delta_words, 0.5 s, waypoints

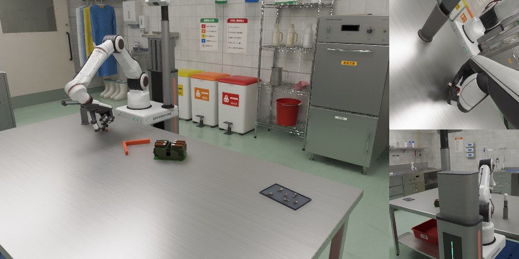R -505 596 1711, 23 97 -8, 32 0 95, 0, tips 24 50 154, 26 80 156, 9 62 104, -14 57 93, -30 56 84. Base. Camera 598, 0 33 95, 100 1 0

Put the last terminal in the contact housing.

R up 12t500505499i500497499m500500491r500501492l500501494 B500500500
